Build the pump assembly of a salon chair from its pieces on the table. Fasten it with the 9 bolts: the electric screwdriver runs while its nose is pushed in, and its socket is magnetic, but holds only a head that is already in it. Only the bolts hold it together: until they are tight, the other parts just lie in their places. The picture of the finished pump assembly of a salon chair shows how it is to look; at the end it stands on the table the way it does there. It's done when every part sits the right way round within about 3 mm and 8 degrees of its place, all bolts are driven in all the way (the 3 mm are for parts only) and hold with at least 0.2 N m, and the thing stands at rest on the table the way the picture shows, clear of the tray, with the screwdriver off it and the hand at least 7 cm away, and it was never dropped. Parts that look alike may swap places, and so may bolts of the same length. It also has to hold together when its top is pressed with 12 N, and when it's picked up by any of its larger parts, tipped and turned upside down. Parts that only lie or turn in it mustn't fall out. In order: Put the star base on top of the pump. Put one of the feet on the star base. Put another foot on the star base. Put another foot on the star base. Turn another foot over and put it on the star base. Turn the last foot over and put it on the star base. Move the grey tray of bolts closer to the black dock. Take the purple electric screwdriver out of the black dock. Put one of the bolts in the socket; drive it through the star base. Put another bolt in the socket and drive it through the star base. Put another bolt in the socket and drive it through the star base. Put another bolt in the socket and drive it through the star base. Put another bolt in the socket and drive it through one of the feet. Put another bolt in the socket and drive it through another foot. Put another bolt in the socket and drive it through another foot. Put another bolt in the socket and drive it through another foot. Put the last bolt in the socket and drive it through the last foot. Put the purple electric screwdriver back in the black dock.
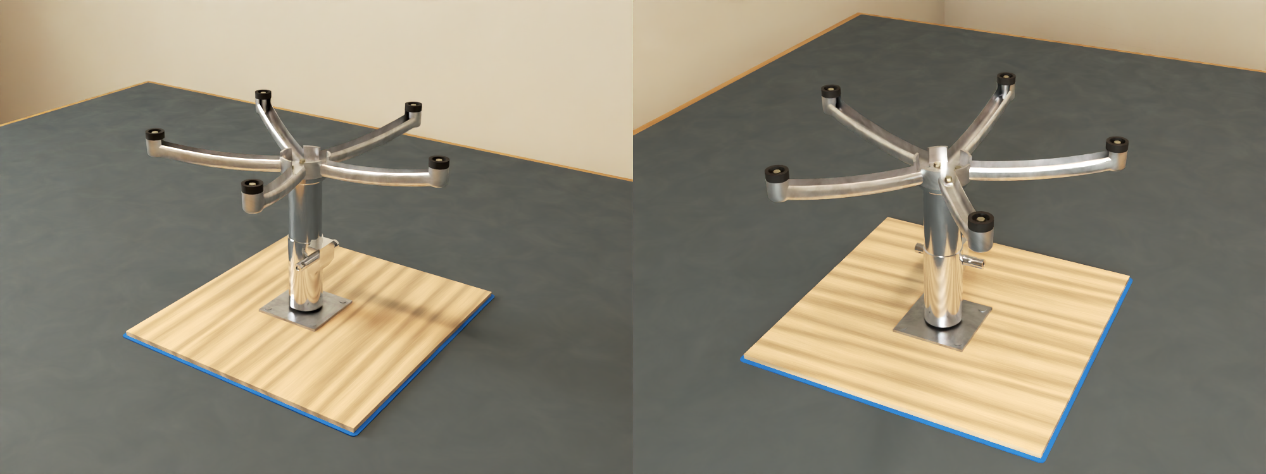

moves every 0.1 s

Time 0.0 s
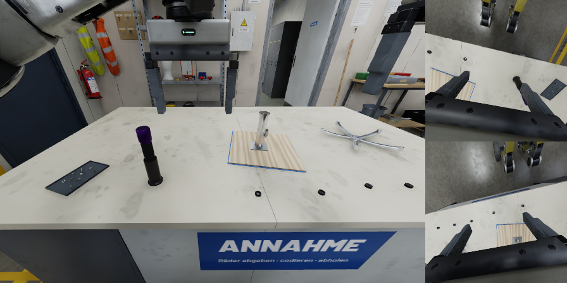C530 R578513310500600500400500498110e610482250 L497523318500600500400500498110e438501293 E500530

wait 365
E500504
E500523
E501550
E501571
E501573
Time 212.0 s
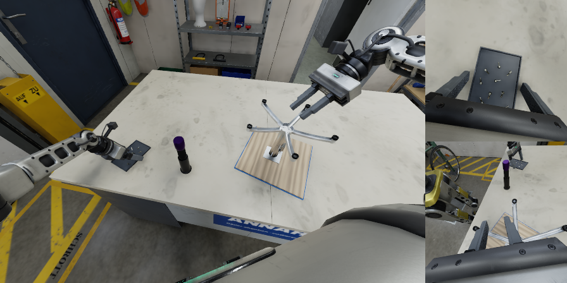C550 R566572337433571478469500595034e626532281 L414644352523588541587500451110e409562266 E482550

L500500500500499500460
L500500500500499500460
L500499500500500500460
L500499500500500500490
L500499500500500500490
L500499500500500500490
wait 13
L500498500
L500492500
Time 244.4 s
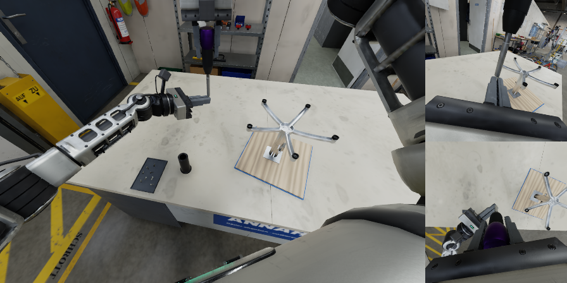C550 R502544363500600500600500499037e558504321 L503578363586519546547500412002e422565273 E482550

R499499499500549500500
R500499498500549500500
R501500497500546500500
R503500499500518500500
R503500501500480500500
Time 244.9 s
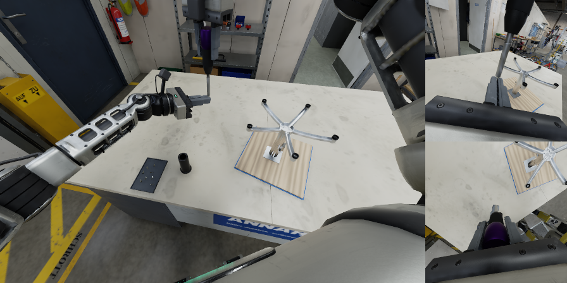C550 R502544363500600500582500443037e559502320 L503578363586519546547500412002e422565273 E482550

R501500502500458500500
R499500503500452499500
R498500501500450499500
R497500499501450500500
R499499498501450500500
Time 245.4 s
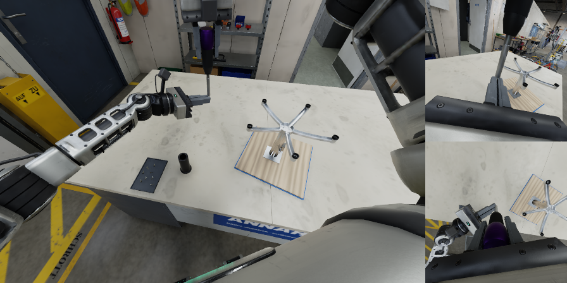C550 R502544363501600500595499532037e558504321 L502578363586519547547500412001e422565273 E482550

R500498499500450500500
R501499500500450501500
R501499500500450501500
R500499500500452500500
R499499500501457500500
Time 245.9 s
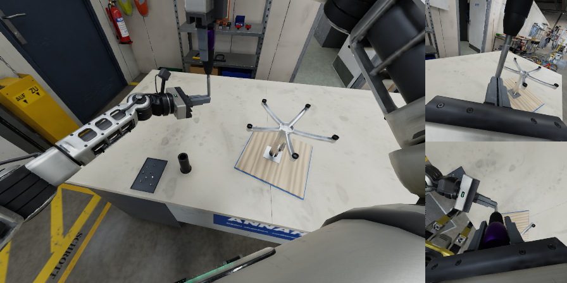C550 R502544363500600500532500595037e559506322 L502577363586519547547500412001e422565273 E482550

R499499500501486500500e500497499
R500499500500524500500
R500499500500545501500
R500499500501550501500
R500499500501549500500
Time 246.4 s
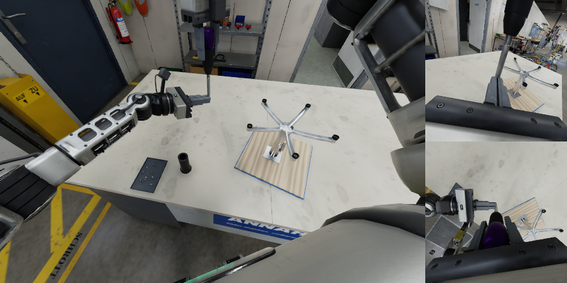C550 R502544363500600501577499564037e559505321 L502577363587519546547500412001e422565273 E482550

R500499501500546500500
R500500501500532500500
R500500500501513500500
R500499500
hold
